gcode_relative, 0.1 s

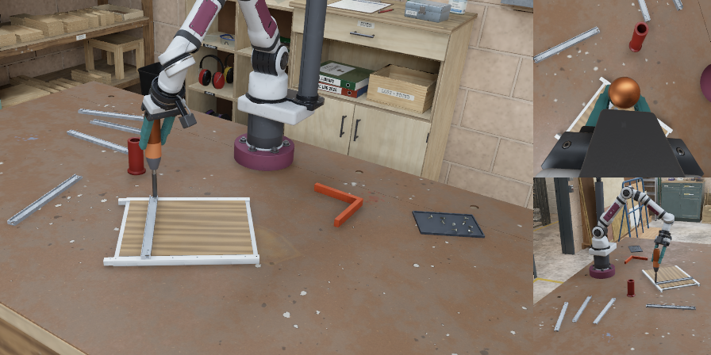R 382 -68 163, -16 -44 -89, -94 34 0, 36. Camera 1260 739 690, -77 -44 -46, -52 85 6

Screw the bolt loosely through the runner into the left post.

G91 G1 X-0.5 Y1.1 Z0.0 A0.0 B0.0 C0.0 S26.4
